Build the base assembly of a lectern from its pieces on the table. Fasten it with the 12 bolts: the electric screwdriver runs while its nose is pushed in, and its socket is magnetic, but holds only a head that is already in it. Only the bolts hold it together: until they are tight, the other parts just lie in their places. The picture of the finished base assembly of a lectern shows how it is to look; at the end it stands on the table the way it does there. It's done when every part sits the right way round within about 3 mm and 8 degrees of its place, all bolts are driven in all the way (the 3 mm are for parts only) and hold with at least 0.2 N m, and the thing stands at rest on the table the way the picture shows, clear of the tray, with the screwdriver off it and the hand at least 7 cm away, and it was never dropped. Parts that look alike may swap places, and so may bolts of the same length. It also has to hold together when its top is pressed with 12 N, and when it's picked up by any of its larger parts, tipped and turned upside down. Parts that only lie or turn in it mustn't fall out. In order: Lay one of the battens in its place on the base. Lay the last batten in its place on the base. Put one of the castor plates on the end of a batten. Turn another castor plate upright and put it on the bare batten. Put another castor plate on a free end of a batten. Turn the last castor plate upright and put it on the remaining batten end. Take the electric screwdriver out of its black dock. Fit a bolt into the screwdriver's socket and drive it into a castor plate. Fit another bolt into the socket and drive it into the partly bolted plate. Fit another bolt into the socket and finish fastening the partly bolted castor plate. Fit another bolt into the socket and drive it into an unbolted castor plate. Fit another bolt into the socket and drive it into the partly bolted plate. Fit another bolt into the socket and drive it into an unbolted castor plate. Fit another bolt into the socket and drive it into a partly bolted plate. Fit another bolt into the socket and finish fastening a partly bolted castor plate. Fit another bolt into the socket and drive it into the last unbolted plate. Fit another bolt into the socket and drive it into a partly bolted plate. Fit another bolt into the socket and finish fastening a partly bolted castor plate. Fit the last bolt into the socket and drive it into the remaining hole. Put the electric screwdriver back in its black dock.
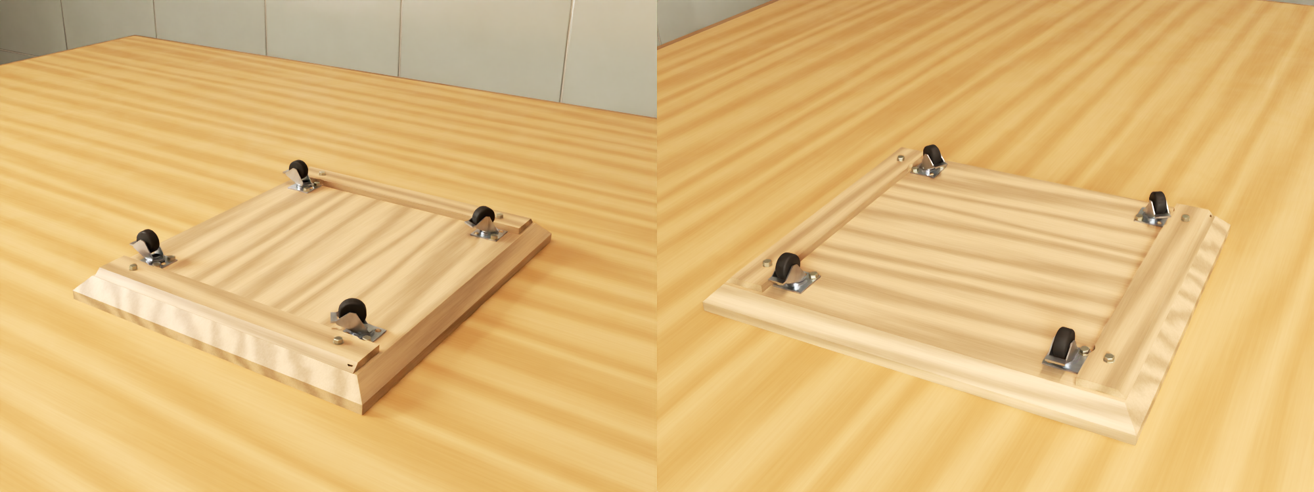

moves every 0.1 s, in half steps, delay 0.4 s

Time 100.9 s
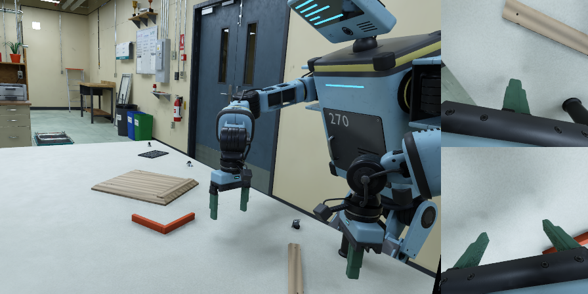C512 R511592474501600500420501440100e525519547 L571593404501600500508500600000e635505376

B504489488
B502495494
hold
hold
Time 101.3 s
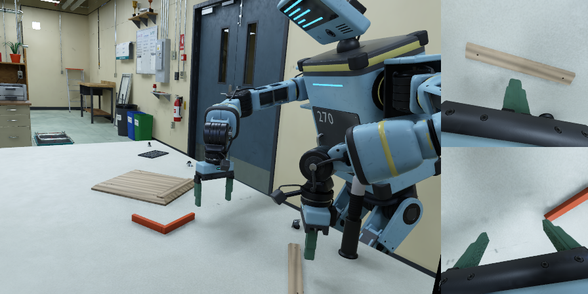C512 R501592491501600500416501446100e521519563 L556593417501600500516500599000e618505384

hold
hold
hold
hold
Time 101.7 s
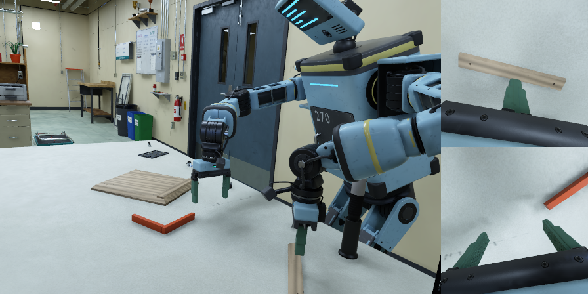C512 R500592493501600500415501447100e520519565 L555593419501600500517500599000e615505385

hold
hold
hold
hold
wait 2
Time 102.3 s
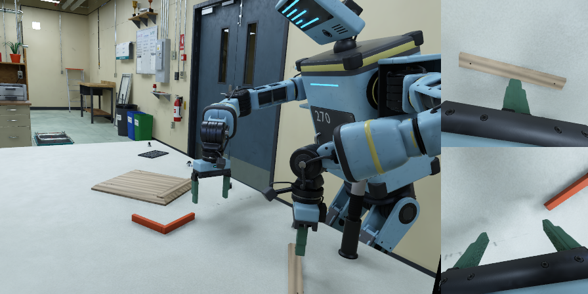C512 R500592493501600500415501447100e520519565 L554593419501600500517500599000e615505385

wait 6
L500502500
L500506500
L498512500
L498518498
L498524496
L498526498
L496522500
L498518502
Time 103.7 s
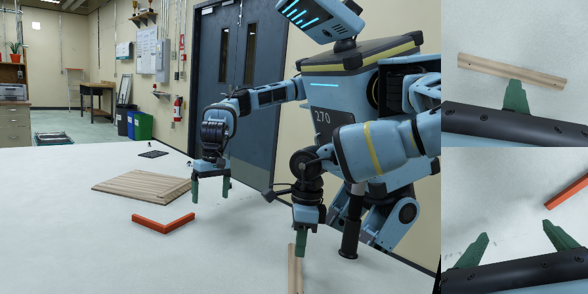C512 R500592493501600500415501447100e520519565 L554595419501600500517500599000e614506385

L498514502
hold
hold
hold
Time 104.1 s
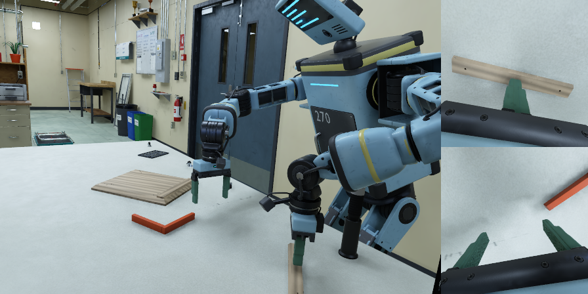C512 R500592493501600500415501447100e520519565 L553600419501600500517500599000e612508386

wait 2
L500502500
L500504500
L500506500
L500506500
L500506500
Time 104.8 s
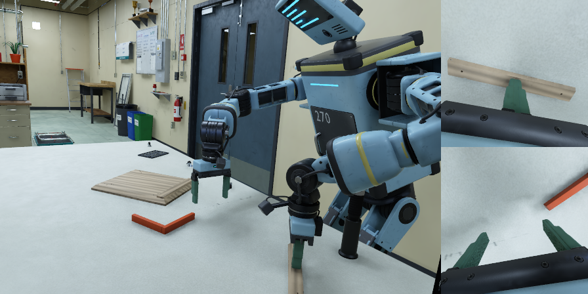C512 R500592493501600500415501447100e520519565 L553601419501600500517500599000e612508386

hold
hold
hold
hold
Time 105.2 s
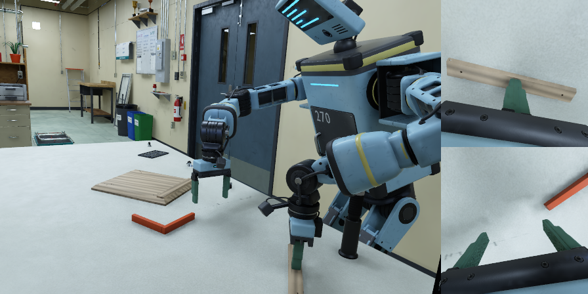C512 R500592493501600500415501447100e520519565 L553602419501600500516500599000e612509386

hold
hold
Le512524501
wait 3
R498498500 L500506502
R496492498 L498506506
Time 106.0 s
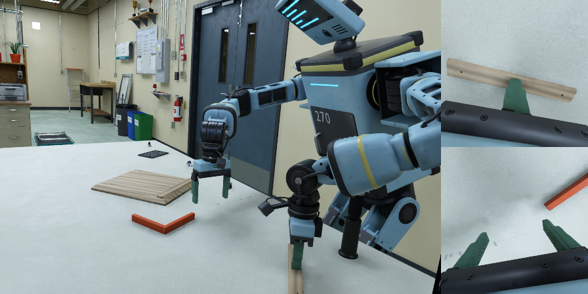C512 R500592493501600500415501447100e520519565 L553602419501600500517500599000e614511386

R490480499 L495506516
R476468501 L490506529
R458460506 L486506537
R440456510 L485508545
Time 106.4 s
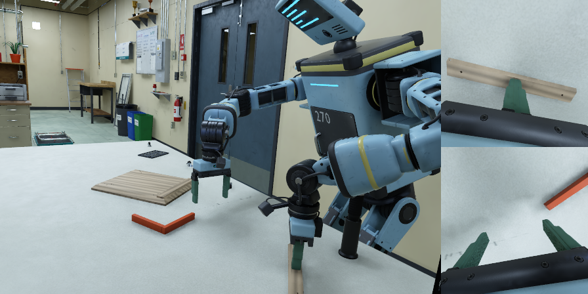C512 R500592493501600500415501447100e520518565 L553602419501600500516500599000e613511386

R430456510 L483508549
R431458512 L483506551
R442464509 L483506551
R458476505 L483506551
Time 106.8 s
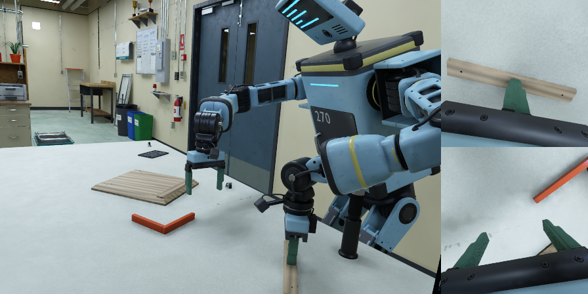C512 R491583494501600500415501447100e519514564 L551602425501600499516500599000e608513388

R476488503 L483506551
R490494501 L485508551e461510518
L485508551
L483508553
